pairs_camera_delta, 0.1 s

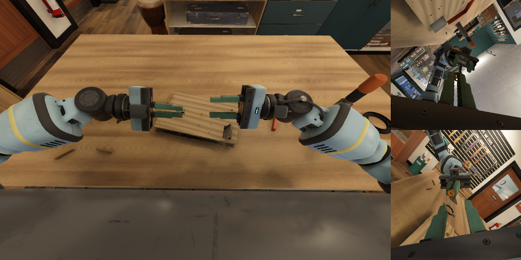R 52 -62 375, -100 0 1, -1 -87 -49, 32. L -46 -51 375, 99 7 10, 10 -94 -33, 7. Base. Camera 473, 0 -51 -86

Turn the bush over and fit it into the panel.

R: position x=-10 y=+0 z=+0 rotation rx=+0.0 ry=-0.2 rz=+0.1 | L: position x=+29 y=-10 z=-2 rotation rx=+7.5 ry=+5.0 rz=-2.4 grip=-7 | base forward=+0 left=+0 turn_left=+0.0
